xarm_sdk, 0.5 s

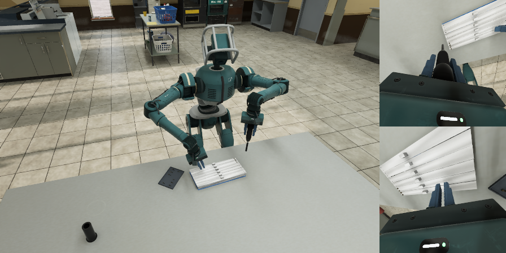R 479 -242 61, 1 35 -94, -6 -93 -35, 8. L 501 20 266, 0 0 -100, -50 -87 0, 35. Base. Camera 1366 -572 999, -79 23 -57, 28 96 0
right.set_servo_cartesian([479.2, -242.0, 60.6, -159.4, 0.7, -3.4])
right.set_gripper_position(62)
left.set_servo_cartesian([501.2, 20.1, 266.4, -179.9, 0.0, -30.1])
left.set_gripper_position(268)
base.move(0.0, 0.0, 0.0)

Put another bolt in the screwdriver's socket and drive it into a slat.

right.set_servo_cartesian([484.4, -308.3, 53.6, -172.7, 9.7, -54.0])
right.set_gripper_position(70)
left.set_servo_cartesian([500.9, 20.3, 265.7, -179.9, 0.2, -30.1])
left.set_gripper_position(0)
base.move(-0.1, -0.2, 0.0)
